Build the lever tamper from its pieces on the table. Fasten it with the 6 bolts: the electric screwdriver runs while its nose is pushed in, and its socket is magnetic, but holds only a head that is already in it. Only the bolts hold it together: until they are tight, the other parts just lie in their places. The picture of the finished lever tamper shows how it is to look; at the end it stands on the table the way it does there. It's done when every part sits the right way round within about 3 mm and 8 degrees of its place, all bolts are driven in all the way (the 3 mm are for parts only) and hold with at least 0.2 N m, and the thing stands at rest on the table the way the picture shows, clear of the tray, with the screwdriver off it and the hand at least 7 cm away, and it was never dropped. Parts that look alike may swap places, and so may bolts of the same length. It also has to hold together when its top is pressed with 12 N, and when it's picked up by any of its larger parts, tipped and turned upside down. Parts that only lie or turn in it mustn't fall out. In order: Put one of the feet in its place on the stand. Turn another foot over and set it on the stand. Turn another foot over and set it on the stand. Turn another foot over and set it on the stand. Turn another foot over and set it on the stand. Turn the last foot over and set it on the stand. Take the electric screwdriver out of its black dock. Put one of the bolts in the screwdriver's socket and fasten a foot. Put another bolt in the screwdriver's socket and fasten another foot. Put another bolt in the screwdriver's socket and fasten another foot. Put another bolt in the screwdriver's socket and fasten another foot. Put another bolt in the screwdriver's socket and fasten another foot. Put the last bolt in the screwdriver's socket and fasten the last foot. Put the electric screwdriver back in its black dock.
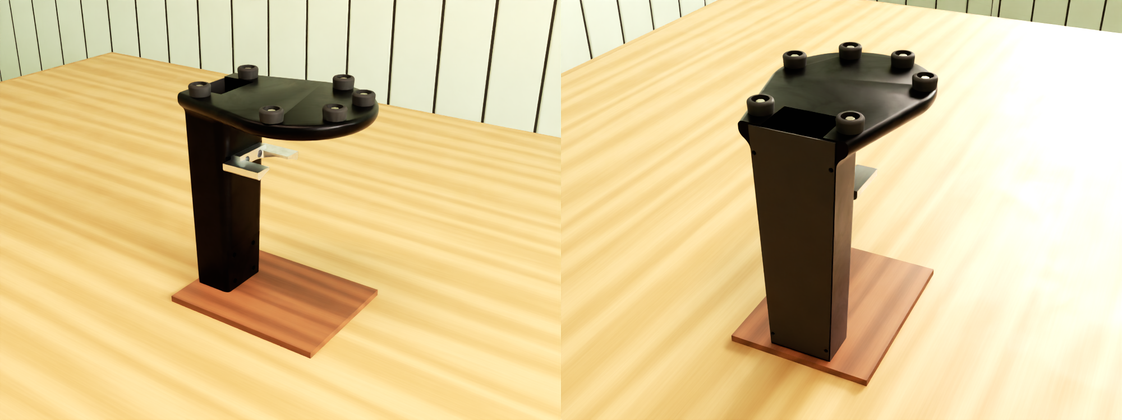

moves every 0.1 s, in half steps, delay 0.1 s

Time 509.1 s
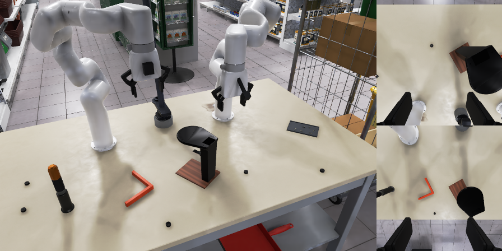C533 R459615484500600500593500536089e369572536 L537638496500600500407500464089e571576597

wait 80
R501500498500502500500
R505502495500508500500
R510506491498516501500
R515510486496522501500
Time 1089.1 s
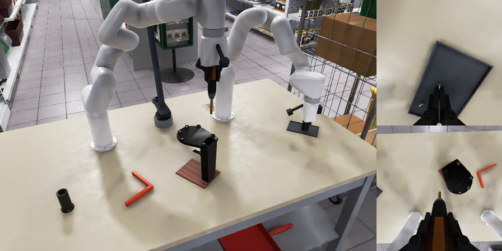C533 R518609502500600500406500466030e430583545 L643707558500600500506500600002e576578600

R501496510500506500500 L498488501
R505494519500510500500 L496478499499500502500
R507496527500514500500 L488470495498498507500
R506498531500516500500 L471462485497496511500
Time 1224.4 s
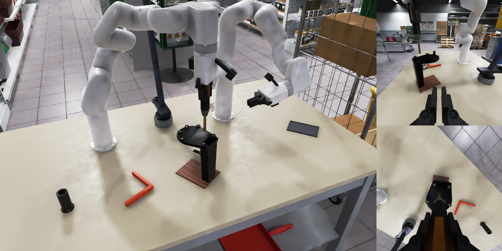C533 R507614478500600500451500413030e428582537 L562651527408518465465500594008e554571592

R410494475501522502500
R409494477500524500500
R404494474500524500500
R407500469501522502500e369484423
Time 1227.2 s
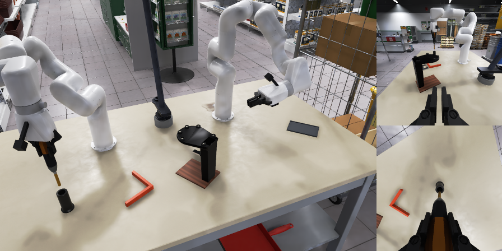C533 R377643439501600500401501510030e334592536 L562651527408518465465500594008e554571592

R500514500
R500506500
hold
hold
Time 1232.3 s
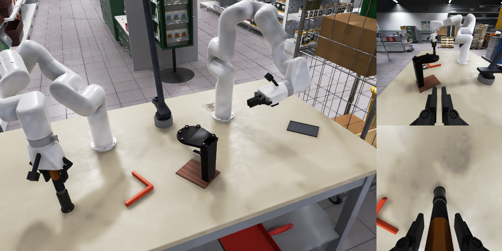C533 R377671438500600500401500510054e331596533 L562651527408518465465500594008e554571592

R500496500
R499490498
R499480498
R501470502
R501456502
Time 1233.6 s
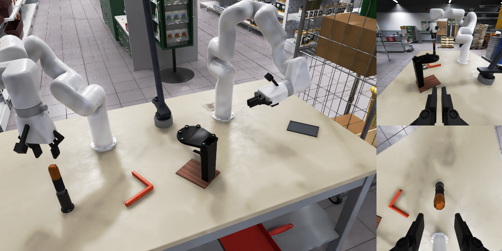C533 R377643438500600500401500510054e335591535 L562651527408518465465500594008e554571592

R499478498
R500488500
hold
hold
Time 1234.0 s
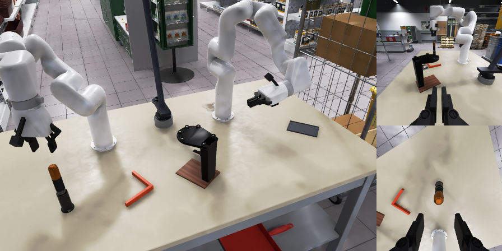C533 R377637438500600500401500510054e336590535 L562651527408518465465500594008e554571592

hold
hold
hold
hold
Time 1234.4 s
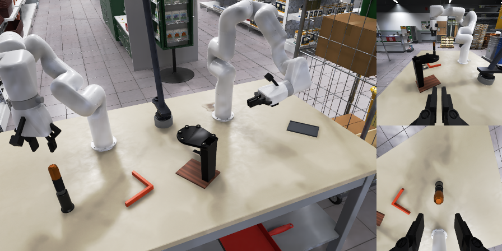C533 R377637438500600500401500510054e336590535 L562651527408518465465500594008e554571592

hold
hold
hold
hold
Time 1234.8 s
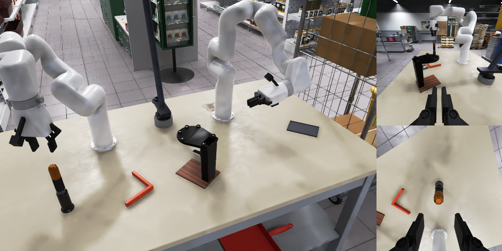C533 R377637438500600500401500510054e336590535 L562651527408518465465500594008e554571592

done
